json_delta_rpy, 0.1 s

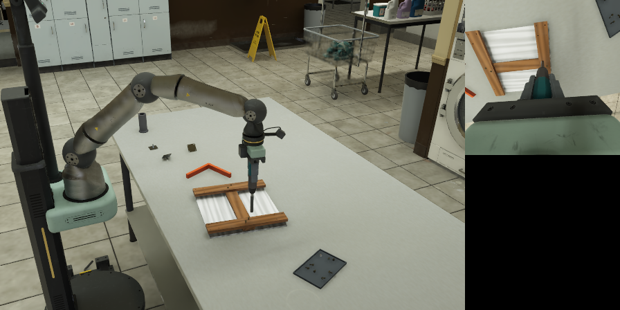R 535 -403 198, 1 0 -100, -17 -99 0, 27. Base. Camera -35 -1540 919, 36 82 -45, 92 -40 0

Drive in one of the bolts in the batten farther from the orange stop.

{"arm": {"position": {"x": -3.3, "y": 1.0, "z": -1.8}, "grip": 0.01}}
